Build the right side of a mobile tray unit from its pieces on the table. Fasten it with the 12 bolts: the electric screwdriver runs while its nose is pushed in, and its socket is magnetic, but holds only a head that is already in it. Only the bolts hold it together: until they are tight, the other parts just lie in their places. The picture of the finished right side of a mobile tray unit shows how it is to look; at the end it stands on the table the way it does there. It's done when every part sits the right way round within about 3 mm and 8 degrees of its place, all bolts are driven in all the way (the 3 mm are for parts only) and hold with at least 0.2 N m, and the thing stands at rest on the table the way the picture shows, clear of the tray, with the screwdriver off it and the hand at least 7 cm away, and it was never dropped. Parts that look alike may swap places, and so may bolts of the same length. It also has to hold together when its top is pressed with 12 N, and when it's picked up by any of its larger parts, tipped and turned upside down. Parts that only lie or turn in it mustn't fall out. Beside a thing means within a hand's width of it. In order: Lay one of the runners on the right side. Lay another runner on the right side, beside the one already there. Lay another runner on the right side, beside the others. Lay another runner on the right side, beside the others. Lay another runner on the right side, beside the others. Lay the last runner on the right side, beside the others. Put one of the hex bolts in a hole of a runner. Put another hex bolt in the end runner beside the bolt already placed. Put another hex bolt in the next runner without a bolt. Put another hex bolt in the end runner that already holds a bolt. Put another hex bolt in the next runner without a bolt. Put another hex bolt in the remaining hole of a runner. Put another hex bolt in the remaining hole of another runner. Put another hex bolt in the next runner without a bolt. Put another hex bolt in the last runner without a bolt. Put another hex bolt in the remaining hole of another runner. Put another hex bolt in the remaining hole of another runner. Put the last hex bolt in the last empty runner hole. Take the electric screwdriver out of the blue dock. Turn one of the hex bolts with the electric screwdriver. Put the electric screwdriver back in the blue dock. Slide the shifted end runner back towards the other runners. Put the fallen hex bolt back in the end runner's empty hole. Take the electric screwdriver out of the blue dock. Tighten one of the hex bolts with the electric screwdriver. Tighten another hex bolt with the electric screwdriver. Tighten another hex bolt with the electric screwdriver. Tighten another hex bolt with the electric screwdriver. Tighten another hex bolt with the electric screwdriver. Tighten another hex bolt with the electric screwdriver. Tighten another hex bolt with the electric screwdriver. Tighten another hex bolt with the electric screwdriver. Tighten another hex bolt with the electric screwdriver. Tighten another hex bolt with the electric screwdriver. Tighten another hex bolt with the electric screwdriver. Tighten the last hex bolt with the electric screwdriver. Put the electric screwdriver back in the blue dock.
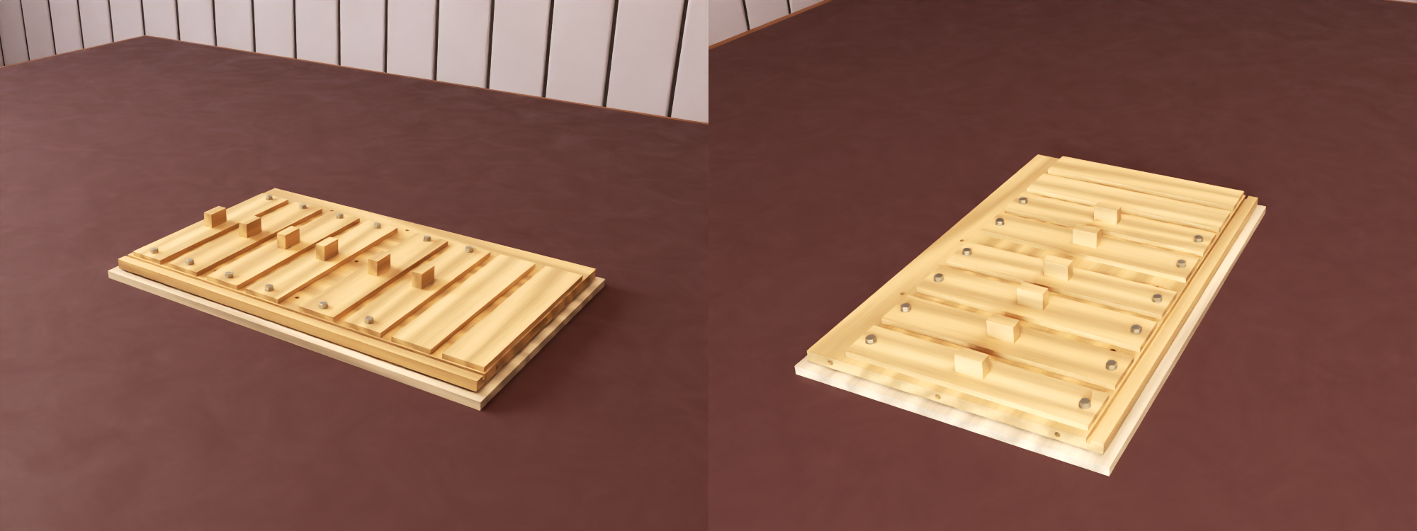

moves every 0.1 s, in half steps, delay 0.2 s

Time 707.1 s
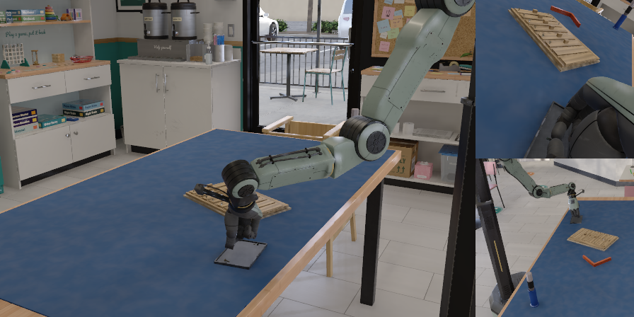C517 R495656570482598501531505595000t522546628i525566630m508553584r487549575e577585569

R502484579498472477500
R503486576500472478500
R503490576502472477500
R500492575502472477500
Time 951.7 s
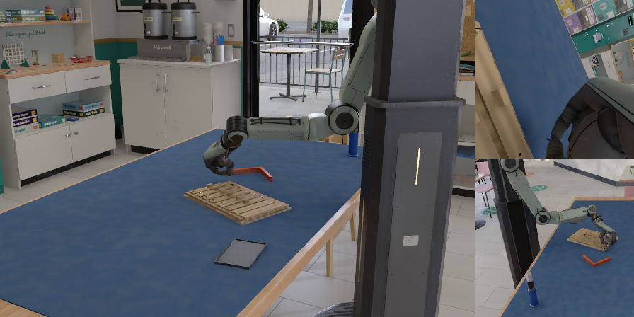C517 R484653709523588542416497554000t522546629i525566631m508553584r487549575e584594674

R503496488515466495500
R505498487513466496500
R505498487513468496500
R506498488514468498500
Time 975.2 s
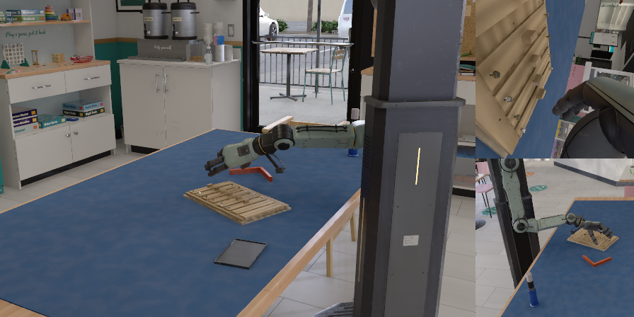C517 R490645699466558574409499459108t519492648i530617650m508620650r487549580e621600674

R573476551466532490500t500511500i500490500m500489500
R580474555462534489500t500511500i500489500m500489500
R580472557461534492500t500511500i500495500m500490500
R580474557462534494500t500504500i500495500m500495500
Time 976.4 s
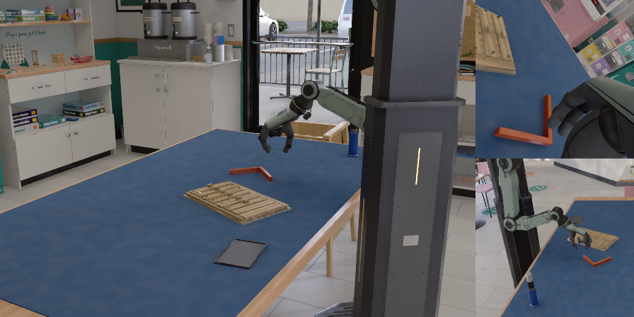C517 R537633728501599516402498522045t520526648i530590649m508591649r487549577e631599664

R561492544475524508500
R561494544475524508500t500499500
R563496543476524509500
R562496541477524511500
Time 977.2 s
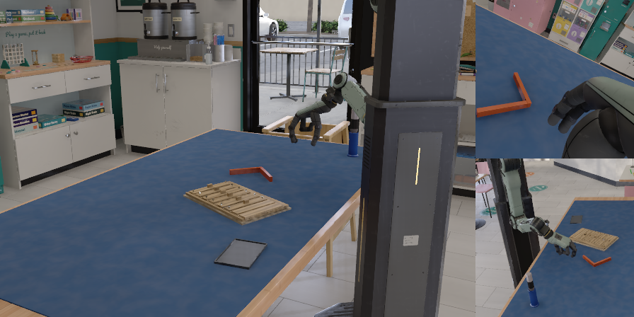C517 R564629744484597480417497555060t520517648i531596650m508596650r487549580e622600662

R573490541476526518500
R573490541476526520500
R576492543477528522500
R582494545476530525500
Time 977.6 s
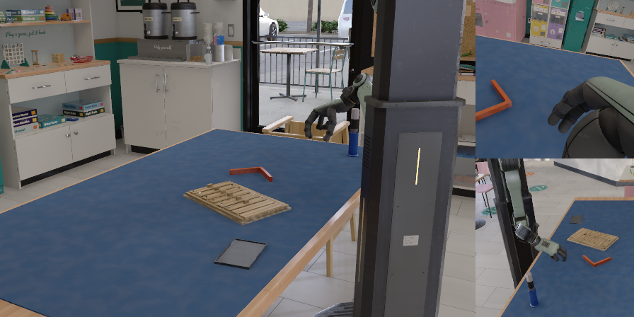C517 R579626753465588468429498571060t520517648i531596650m508596650r487549580e619600669

R586494550476532529500
R590496554477532531500
R592498553480532532500
R592500553481534535500
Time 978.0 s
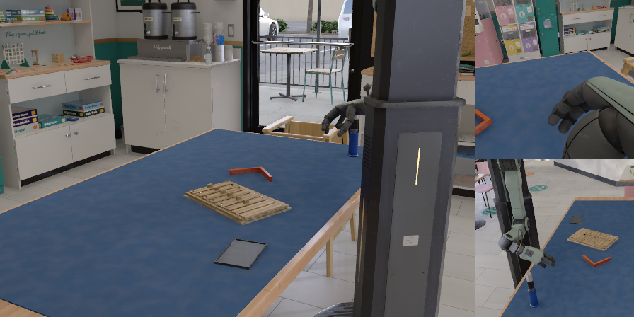C517 R596623762440572465447498585060t520517648i531596650m508596650r487549580e620600678

R591504552484534536500
R591508552487534537500
R589508553490532536500
R584506555491530533500
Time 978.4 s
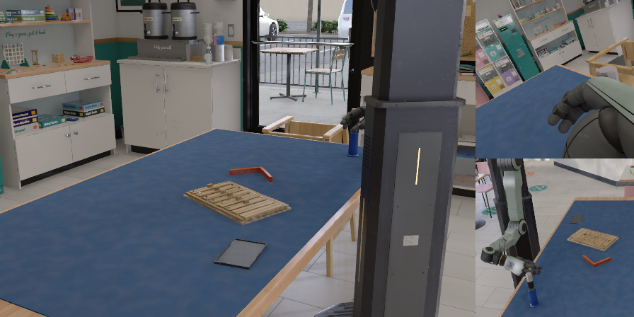C517 R616622774415547475471498596060t520517648i531596650m508596650r487549580e628599687

R569504565492526526500
R552502572496520520500
R533502573499512512500
R517504567497506504500
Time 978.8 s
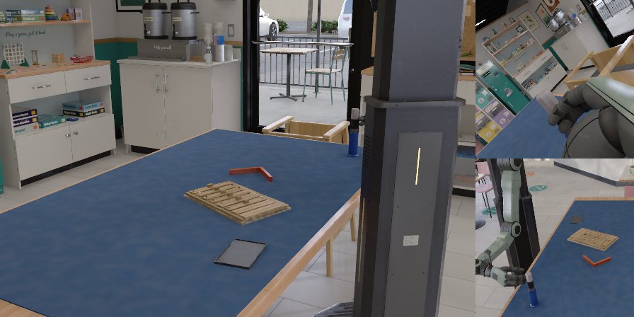C517 R634622787403522493493499600060t520517648i531596650m508596650r487549580e638596696

R507504552
R503502534499502498500
R501500517
hold
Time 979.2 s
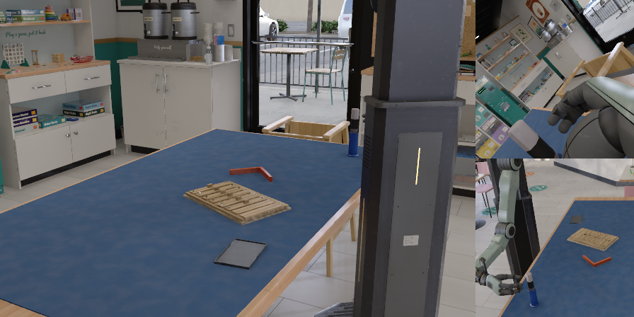C517 R640623801401516498498500600060t520517648i531596650m508596650r487549580e646591707

hold
hold
hold
hold
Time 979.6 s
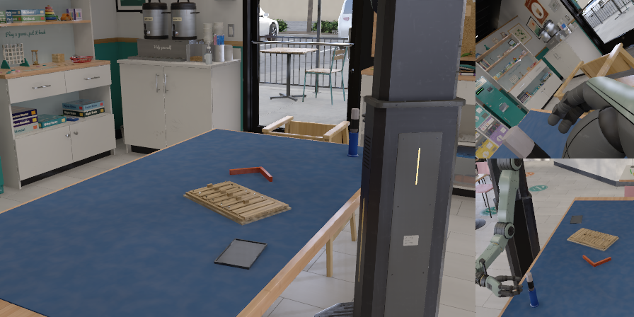C517 R640623803401517498498500600060t520517648i531596650m508596650r487549580e646590709

Rt500501500i500499500
R493502499m500499500
R484502499
R472504498t500502500
R459508497t500507500i500497500m500498500r500500498
R454510497t500510499i499495500m500496499r500500496
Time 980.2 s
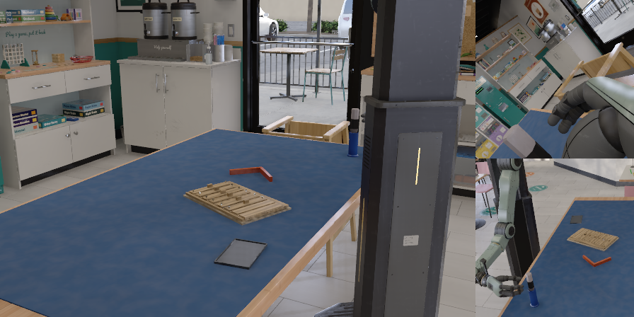C517 R638623803401517499499500600059t520517648i531595650m508595650r487549580e645591708

R459510497t500499500i500499500m500499500r500499500
R471506499r500500502
R479504499i500502500
R488502499
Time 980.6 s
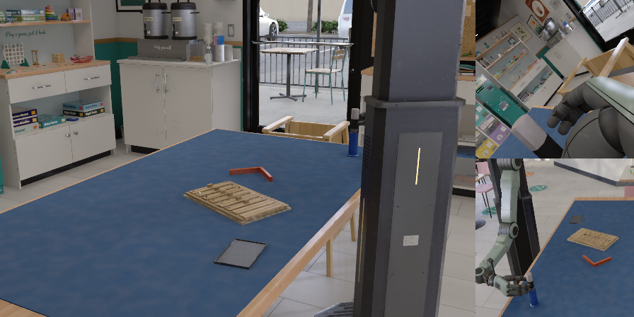C517 R629625802401517498498500600048t520524648i530591650m508592649r487548577e640593705

hold
R500500500
Rt500503500i500498500m500498500
Rt500502500i500499500m499500500
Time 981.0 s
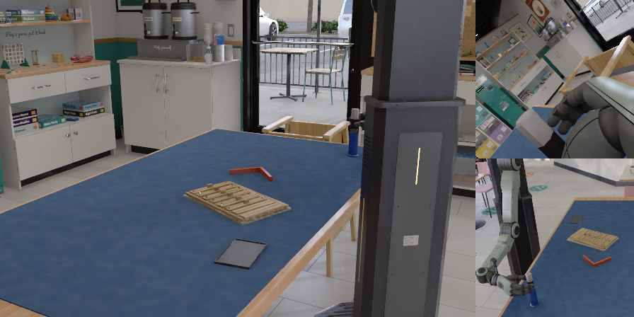C517 R626625802401517499499500600055t520519649i530593650m508593650r487549580e638594704

Rt501513498i500495499m500495499r500500498
Rt502525495i499488498m500489497r500500496
Rt502532492i499484497m500484496
Rt499492502i501502501m500501501r500499500
Rt498484503i501507502m500507503r500500504
Rt498485503i501504502m500505503
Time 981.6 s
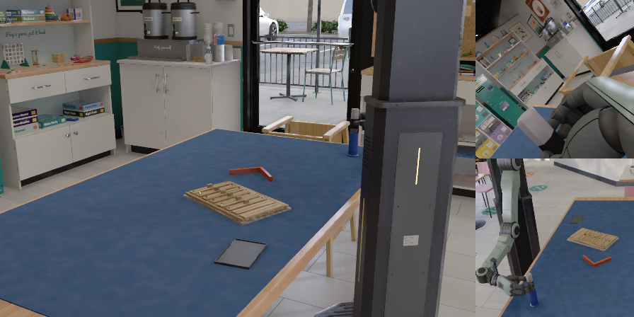C517 R626625802401517498498500600025t521537646i530582648m508582647r487549576e638594704

Rt499496501i500499500m500500501r500500502
Rt500503500i500499500m500499500
Rt500507500i500496500m500497500
Rt500507500i500495500m500495500
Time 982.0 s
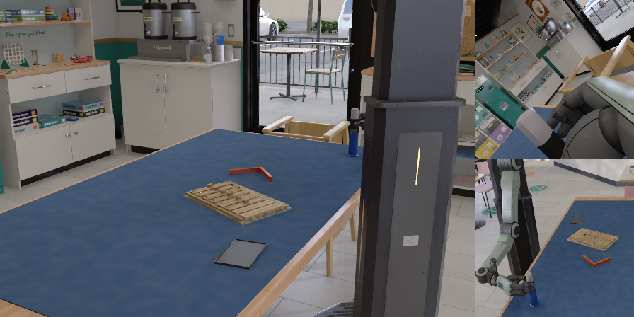C517 R626625802401517499499500600045t519523649i531587650m508587650r487549580e638594704

Ri500494500m500495500
Rt500505500i500494500m500495500
Rt500505500i500494500m500495500
Rt500505500i500499500m500495500
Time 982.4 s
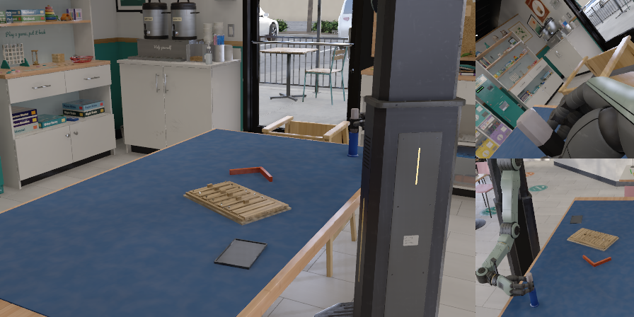C517 R626625802401517499499500600032t519531649i531582650m508583650r487548580e638594704

Rt500500499m500494500
Rt501511497i499493498m500495498r500500499
Rt503527491i498485495m499488494r500500497
Rt505540484i497479493m499482491r500500496
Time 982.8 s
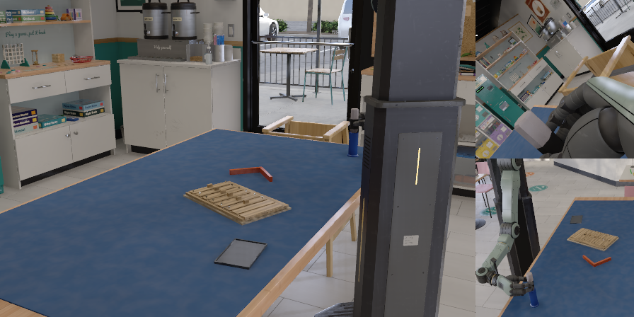C517 R626625802401517499499500600027t519533649i531580650m508579651r487548580e638594704

Rt505541483i497479493m499482491r500500496
Rr500500496
Rm499482492r500500497
Rr500500497
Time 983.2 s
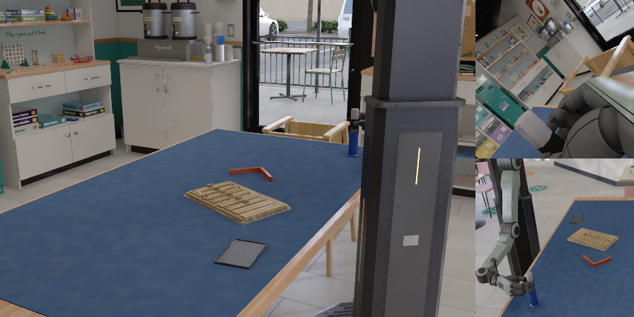C517 R626625802401517499499500600023t519535648i531577650m508577650r487548576e638594704

Rr500501497
Rr500501497
Rr500501497
hold
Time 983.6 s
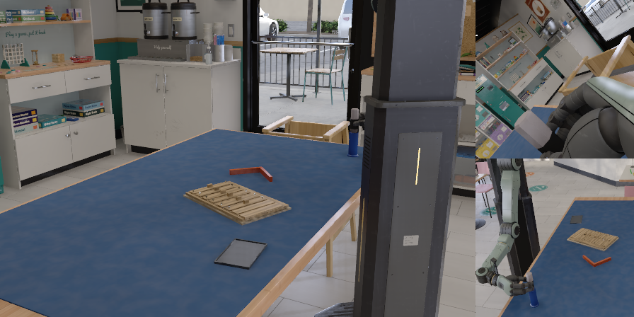C517 R626625802401517499499500600023t519535648i531577650m508577650r487549572e638594704

Rr500501498
Rr500502499
hold
R500496500r499501499
R500486500
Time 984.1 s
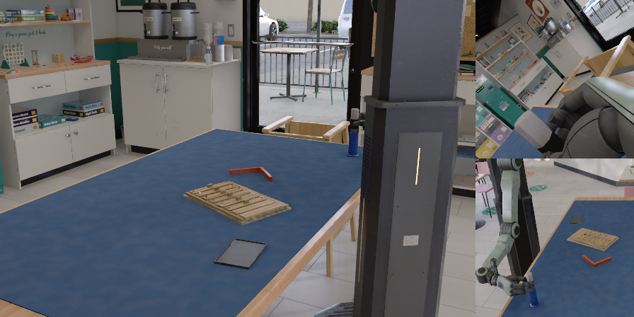C517 R626625802401517499499500600023t519535648i531577650m508577650r487551568e638594704

R501472502
R501452502
R500434500
R499422498
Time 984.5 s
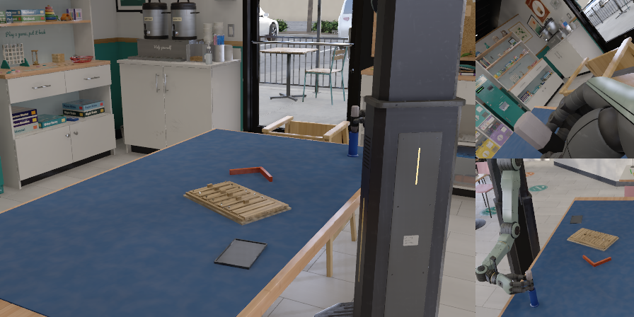C517 R626621803401517499499500600023t518535648i531577650m508578650r486552567e638594703

R501416497
R500420500t507540483
R499432503
R501452502
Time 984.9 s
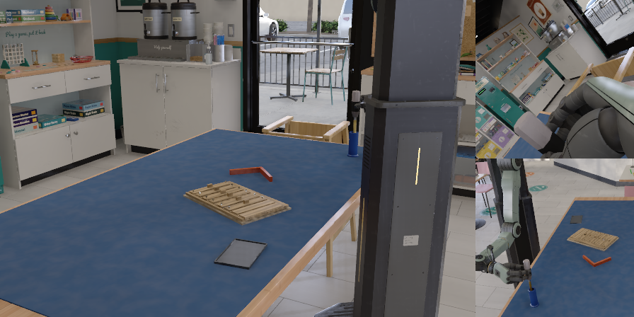C517 R626604802402518499499500600023t518535648i531577650m508577650r486552567e636595701

R500470500
R500486500
hold
R500500500501500502500
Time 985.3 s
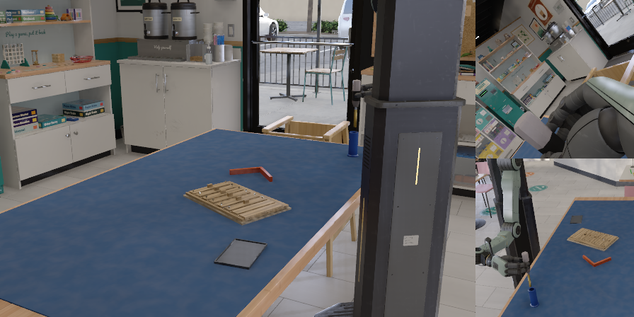C517 R626595803402517499499500600023t518535648i531577650m508577650r486552567e636595701

hold
hold
hold
Rt507540483
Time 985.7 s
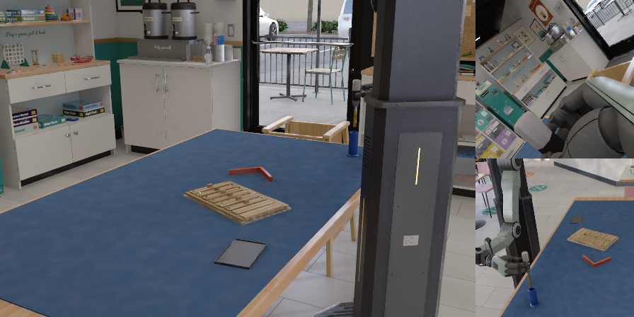C517 R626595803401517499499500600023t518535648i531577650m508577650r486552567e636595701

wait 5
Rm499481491
Rt508540483
hold
hold
hold
hold
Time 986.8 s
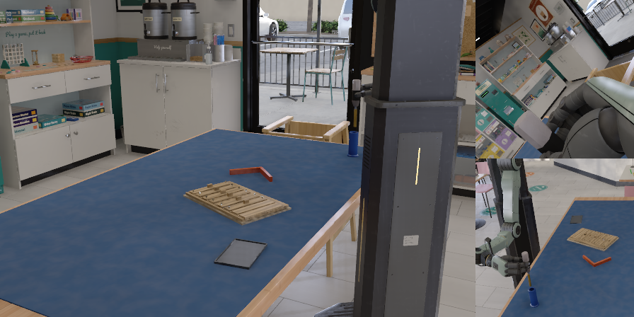C517 R626595803401517499499500600023t519535648i531577650m509577649r486552567e636595701

hold
hold
Rt506540483
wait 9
R498498496
R489500492500496500500
R476502483500494500500
